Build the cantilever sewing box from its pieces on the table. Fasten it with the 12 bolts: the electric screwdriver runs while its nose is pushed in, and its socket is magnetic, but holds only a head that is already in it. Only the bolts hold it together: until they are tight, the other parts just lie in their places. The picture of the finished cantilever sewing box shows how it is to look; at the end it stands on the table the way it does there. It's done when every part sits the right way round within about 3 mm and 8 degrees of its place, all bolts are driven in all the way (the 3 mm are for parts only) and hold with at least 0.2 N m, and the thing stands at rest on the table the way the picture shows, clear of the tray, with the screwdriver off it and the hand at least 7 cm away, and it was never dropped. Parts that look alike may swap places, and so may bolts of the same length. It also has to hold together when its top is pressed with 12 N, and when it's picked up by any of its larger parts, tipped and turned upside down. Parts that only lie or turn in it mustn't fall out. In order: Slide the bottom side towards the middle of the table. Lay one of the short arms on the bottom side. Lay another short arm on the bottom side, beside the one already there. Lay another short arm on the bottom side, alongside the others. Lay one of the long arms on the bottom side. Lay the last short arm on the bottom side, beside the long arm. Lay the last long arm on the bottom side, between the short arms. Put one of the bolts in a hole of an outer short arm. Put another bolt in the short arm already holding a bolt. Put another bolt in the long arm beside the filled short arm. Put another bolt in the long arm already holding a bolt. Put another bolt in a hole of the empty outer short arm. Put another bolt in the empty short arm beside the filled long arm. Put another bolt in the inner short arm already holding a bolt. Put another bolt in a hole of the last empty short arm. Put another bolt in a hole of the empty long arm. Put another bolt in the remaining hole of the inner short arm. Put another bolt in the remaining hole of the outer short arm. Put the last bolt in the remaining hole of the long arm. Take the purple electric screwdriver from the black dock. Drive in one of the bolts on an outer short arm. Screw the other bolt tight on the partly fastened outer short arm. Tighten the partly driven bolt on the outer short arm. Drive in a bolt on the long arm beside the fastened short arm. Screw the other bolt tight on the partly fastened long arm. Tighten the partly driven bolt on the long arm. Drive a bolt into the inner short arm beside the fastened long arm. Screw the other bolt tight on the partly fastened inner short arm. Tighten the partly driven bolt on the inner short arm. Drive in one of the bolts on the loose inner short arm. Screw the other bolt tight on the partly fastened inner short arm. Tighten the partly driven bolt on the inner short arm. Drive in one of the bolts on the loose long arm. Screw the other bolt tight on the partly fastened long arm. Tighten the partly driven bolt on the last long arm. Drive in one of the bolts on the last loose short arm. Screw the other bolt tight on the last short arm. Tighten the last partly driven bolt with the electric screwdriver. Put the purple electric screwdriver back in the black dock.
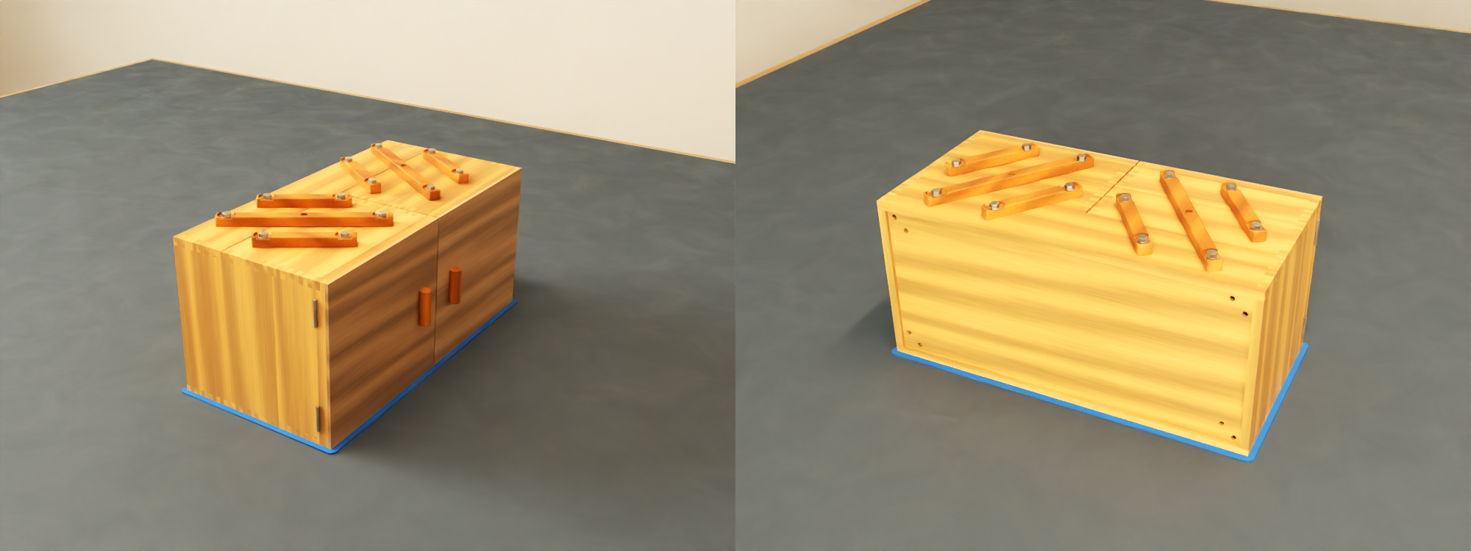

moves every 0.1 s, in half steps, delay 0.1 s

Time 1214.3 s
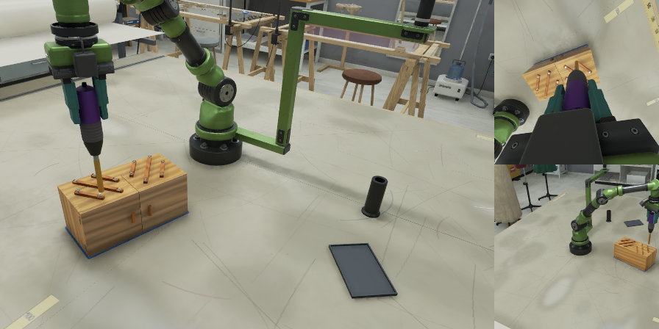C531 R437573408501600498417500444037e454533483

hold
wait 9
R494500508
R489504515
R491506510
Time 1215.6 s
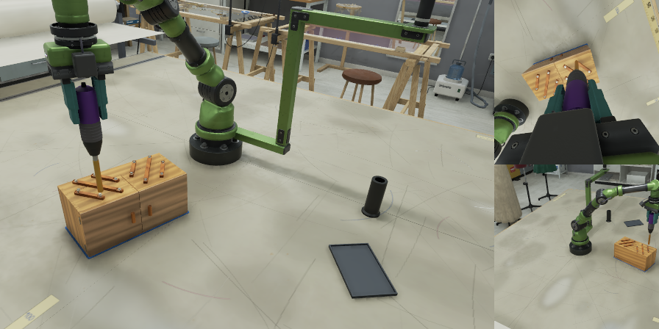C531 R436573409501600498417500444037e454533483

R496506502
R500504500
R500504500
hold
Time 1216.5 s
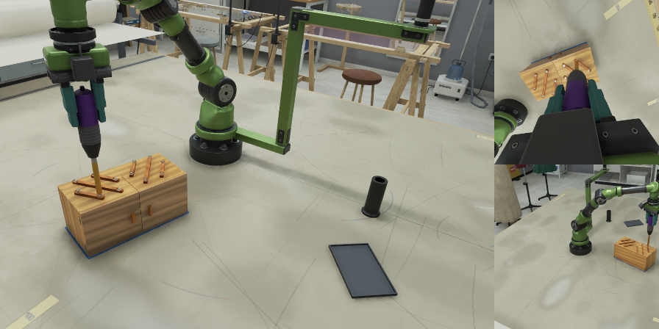C531 R435575410501600498417500444037e453532485

R500502502500484500500
R500500502500470500500
R500500502500462500500
R500500502500462500500
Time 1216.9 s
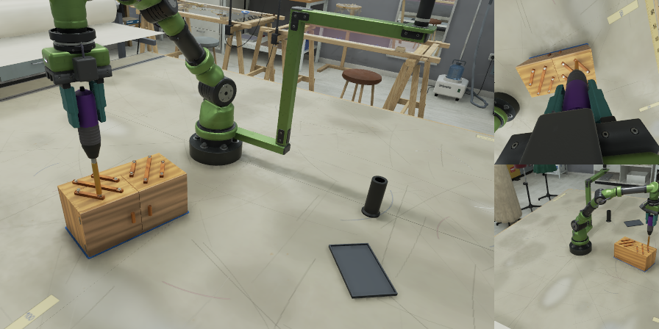C531 R435575410501600498426500433037e453532485

R500500502500462500500e490504503
R500500500500462500500
R502500500500460500500
R502500500500462500500
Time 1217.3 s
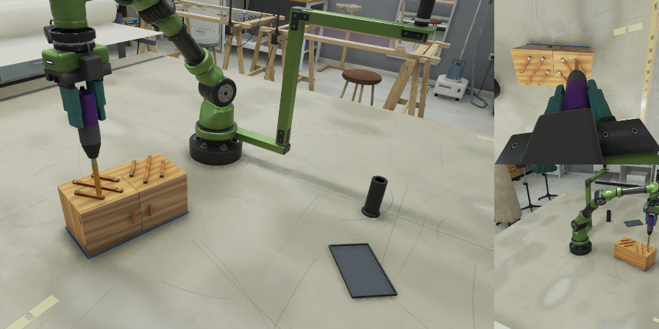C531 R435575411502600498448499414037e452533486

R500498502500470500500
R500498502500482500500
R500498500500504500500
R500498498500526500500
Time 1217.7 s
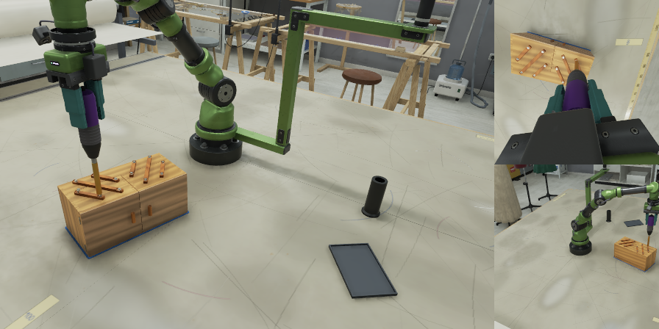C531 R435575411502600499465499406037e451533486

R498498498500538500500
R500498498500540500500
R502500498500540500500
R502500498500538500500
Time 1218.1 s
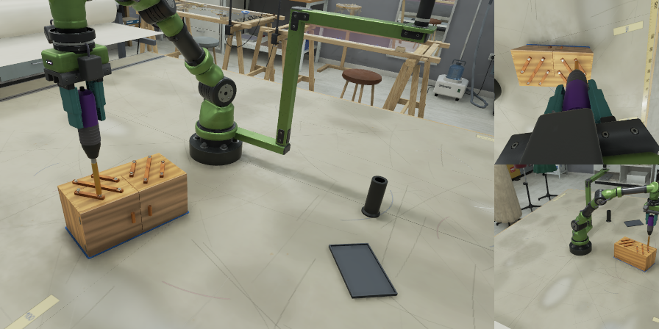C531 R435575410502600498441500419037e452533485

R500500500500538500500
R500500498500538500500
R500500498500536500500
R502500498500530500500
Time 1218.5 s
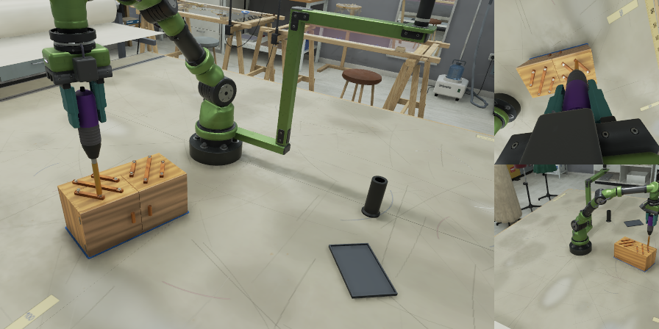C531 R435575410501600498421500439037e453532485

R502500498500512500500
R502500498500496500500
R502500500
hold
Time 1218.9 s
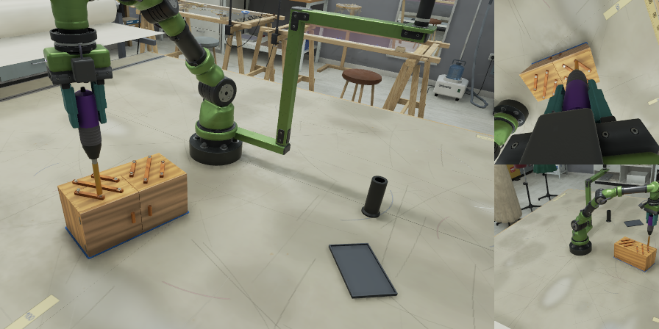C531 R435575410501600499417500445037e454532485

hold
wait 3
R500498500
R498496502
R498494502
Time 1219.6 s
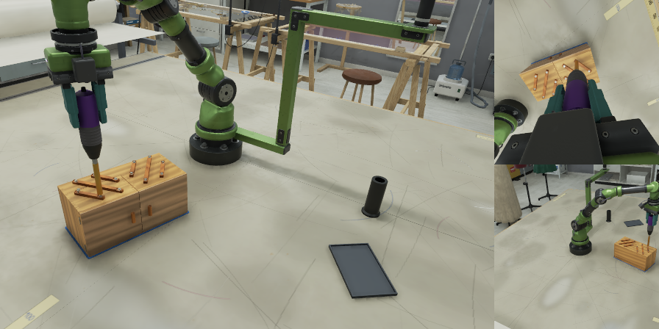C531 R435575410501600498417500444037e454532485

R498492500
R502490498
R502492498
R504492496
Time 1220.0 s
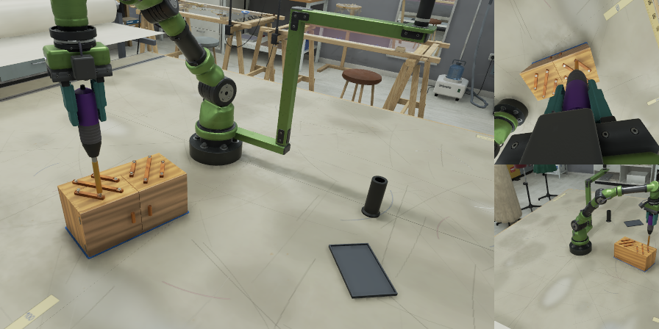C531 R435574410501600498417500444037e454532484

R504492492
R505492490
R506494492
R504496496
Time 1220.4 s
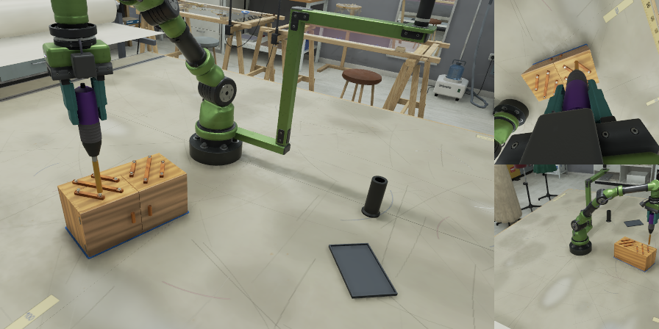C531 R436573408501600498417500444037e454533482

hold
hold
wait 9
R498500504
R493502512
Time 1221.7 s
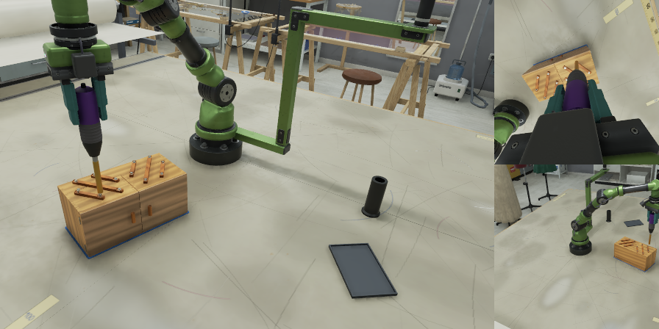C531 R436573408501600498417500444037e455533482

R489504517e489494521
R493504512
R498504504
R500502500
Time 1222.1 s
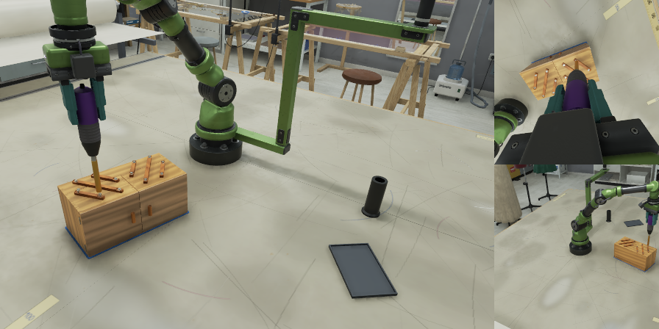C531 R435574411501600498417500444037e453532485

hold
R498500500
R500500502
R500500502
R500500500
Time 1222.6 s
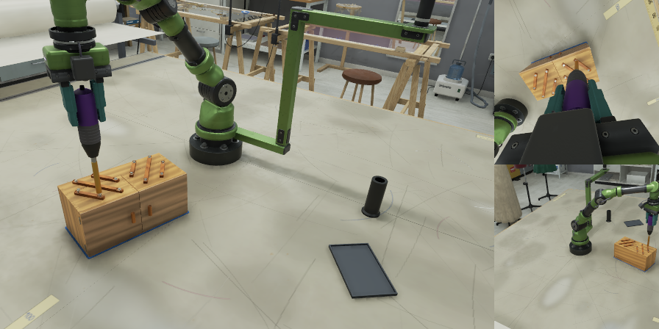C531 R435575411501600498417500444037e453532485

hold
R502502500500492500500
R502502500500478500500
R500502500500466500500
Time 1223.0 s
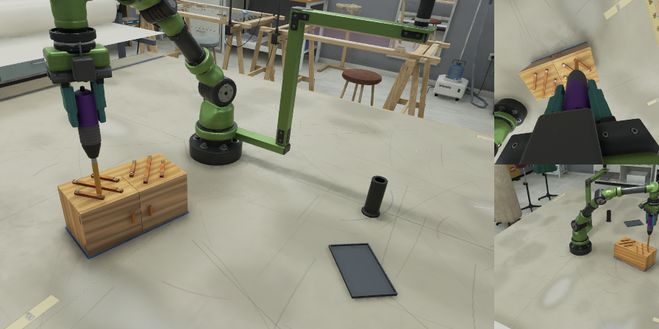C531 R435575411501600498418500443037e453532485

R500502502500462500500
R500502502500462500500
R500500502500462500500
R500500502500460500500
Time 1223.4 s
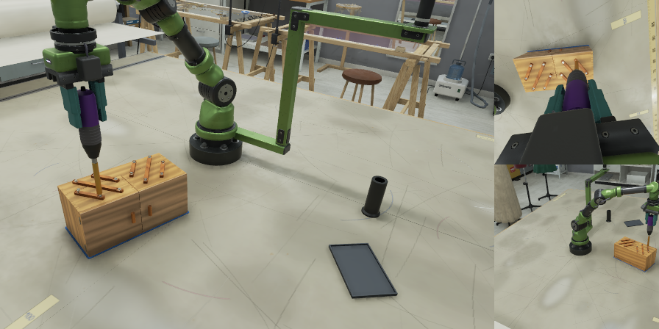C531 R435575411501600498436499423037e452532486

R500500502500460500500
R500500502502466500500
R500500500502474500500
R500500500500490500500
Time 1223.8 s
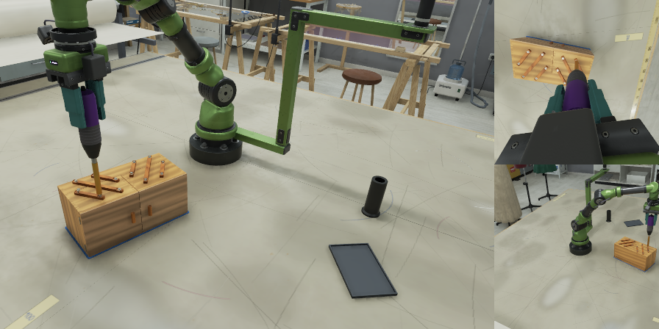C531 R435575411502600498460499408037e452533486

R500500500500514500500
R500500500500532500500
R500500498502538500500
R500500498502540500500
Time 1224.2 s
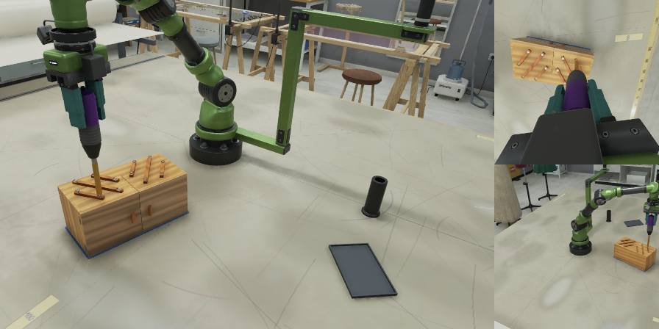C531 R435575411502600498454499411037e452532486

R500500498500540500500
R502500500500538500500e496500504
R502500498500538500500
R502500498500538500500
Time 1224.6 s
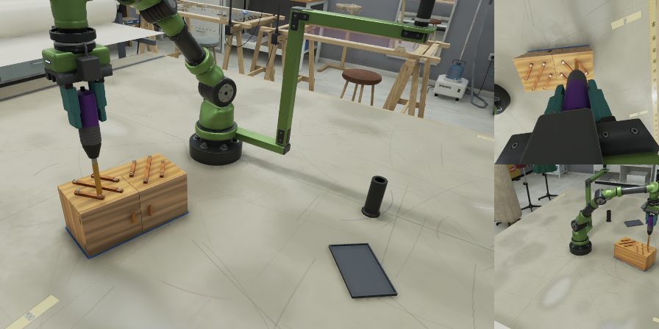C531 R435575411501600498431500428037e452533485

R502498496500534500500
R504498496500524500500
R502498496498506500500
R502498498498494498500
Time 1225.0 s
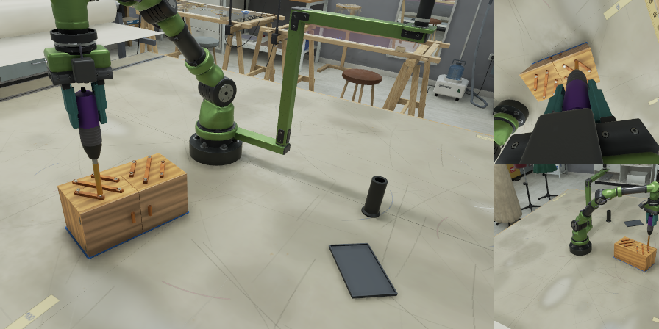C531 R435576410501600499415500447037e453533485

hold
hold
hold
hold
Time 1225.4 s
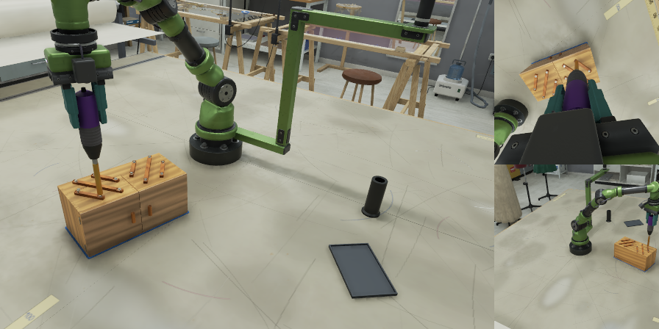C531 R435576410501600499417500445037e453533485

hold
hold
R500496498
R500494500
R500494500
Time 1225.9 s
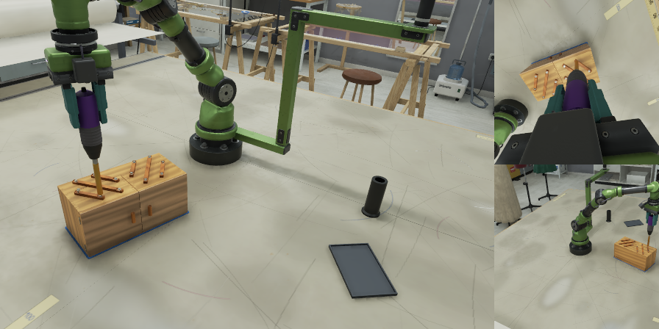C531 R435575410501600499417500444037e453533484

R498492502
R500490500
R502490498
R504490496
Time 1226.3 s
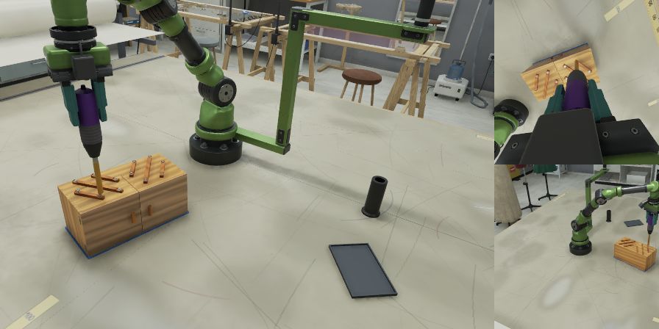C531 R435574410502600498417500444037e453533485

R504492494
R504492492
R504494492
hold
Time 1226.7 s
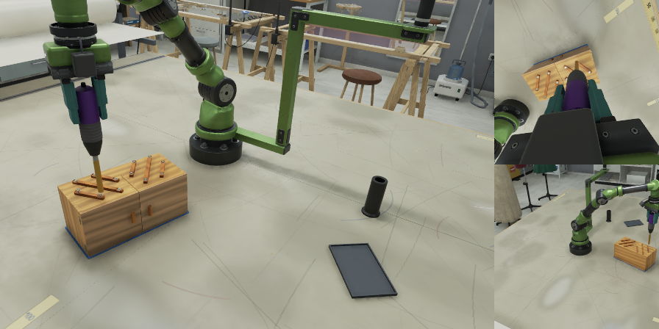C531 R436573409502600498417500444037e454533483

hold
hold
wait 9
R496500506
R487502517
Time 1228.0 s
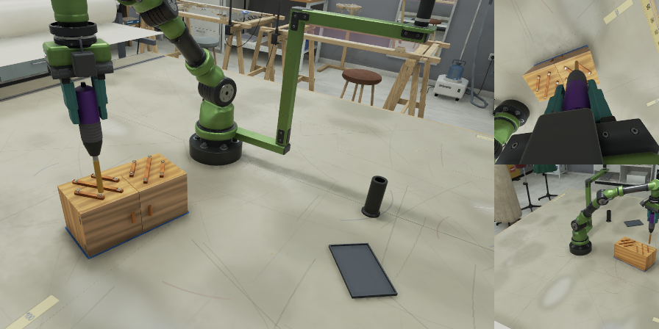C531 R437573408502600498417500444037e454534482

R485502517
R493504510
R500506504
R500504502
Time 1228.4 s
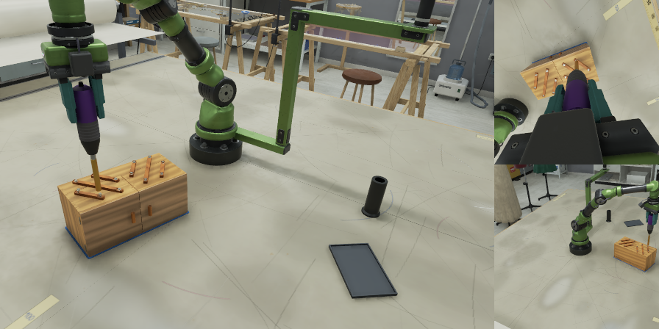C531 R434574411502600498417500444037e453532485

R500502500
R500502498
hold
R502500500
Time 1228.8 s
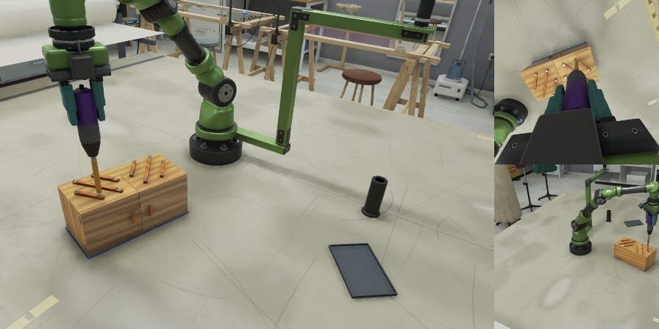C531 R434575411502600498417500444037e453532485

hold
R500500500
R500500502500490502500
R500502502500474500500
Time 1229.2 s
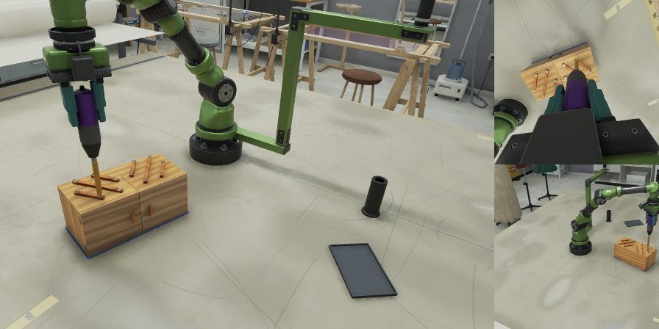C531 R435575411501600498417500444037e453532485

R502500502500464500500
R502500502500462500500
R502500502500462500500
R500500500502462500500
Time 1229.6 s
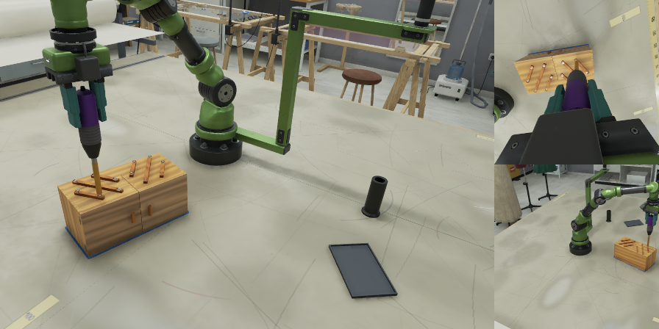C531 R435575411501600498432499427037e453532486

R498500500502460500500
R498500500500460500500
R500500500500466500500
R500500500500476500500
